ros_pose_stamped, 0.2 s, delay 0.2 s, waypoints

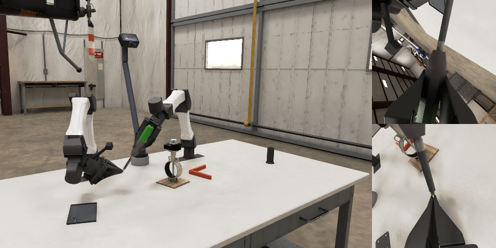R 323 -276 101, 13 83 -55, 87 -36 -33, 1. L 382 -225 206, 54 -77 -35, 56 64 -53, 30. Camera 1438 -815 511, -77 61 -17, 62 79 2
right_pose: {position: {x: 0.3233, y: -0.2759, z: 0.1011}, orientation: {x: -0.771, y: -0.425, z: -0.291, w: 0.375}}
right_gripper: {position: 0.0015}
left_pose: {position: {x: 0.3822, y: -0.2250, z: 0.2064}, orientation: {x: 0.144, y: 0.807, z: -0.401, w: 0.408}}
left_gripper: {position: 0.0303}

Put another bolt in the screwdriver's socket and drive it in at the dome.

right_pose: {position: {x: 0.3239, y: -0.2738, z: 0.1041}, orientation: {x: -0.768, y: -0.433, z: -0.293, w: 0.370}}
right_gripper: {position: 0.0000}
left_pose: {position: {x: 0.3822, y: -0.2250, z: 0.2064}, orientation: {x: 0.144, y: 0.809, z: -0.399, w: 0.406}}
left_gripper: {position: 0.0205}
